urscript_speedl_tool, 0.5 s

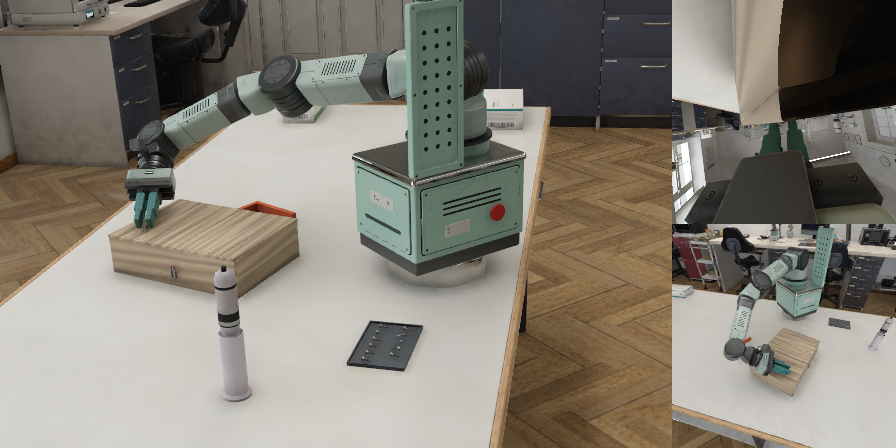R -425 670 1765, -4 47 -88, 100 0 -4, 13. Camera 772, -2 37 93, 100 5 0

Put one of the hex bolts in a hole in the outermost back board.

speedl(in_tool([0.000, 0.000, -0.001, 0.00, 0.00, 0.00]), a=5)
rq_move(255)
